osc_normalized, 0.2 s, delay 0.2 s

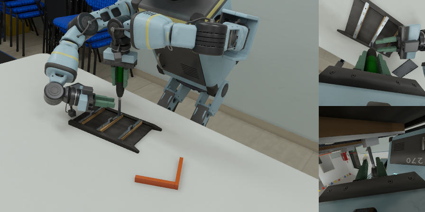R 482 -1 836, -75 62 -21, -64 -77 0, 24. L 461 20 920, 0 0 -100, 43 -90 0, 31. Base. Camera 1242 784 1461, -70 -51 -50, -63 77 8

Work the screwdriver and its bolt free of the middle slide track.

[0.000, 0.000, 0.000, 0.000, 0.000, 0.000, 0.57, 0.001, 0.002, -0.003, 0.000, 0.000, 0.000, 1.00, 0.000, 0.000, 0.000]
